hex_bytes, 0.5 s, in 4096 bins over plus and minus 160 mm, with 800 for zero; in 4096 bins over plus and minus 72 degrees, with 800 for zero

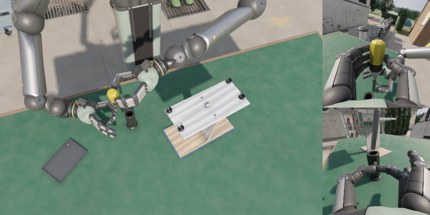R -158 787 405, 99 5 -12, -11 -2 -99, 0, tips 0 -8 128, 23 78 145, 0 5 130, -23 77 145. L -128 607 381, -80 14 -58, -60 -14 79, 26, tips 0 24 144, 23 -20 146, 0 -20 146, -23 -20 147. Base. Camera 1634, 2 87 49, 100 -2 0

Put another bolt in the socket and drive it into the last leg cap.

8317A290A7D986581AFFE800800800800800800800800800800800800800800800800800800E8A800800800800800800800800800800800800800800800
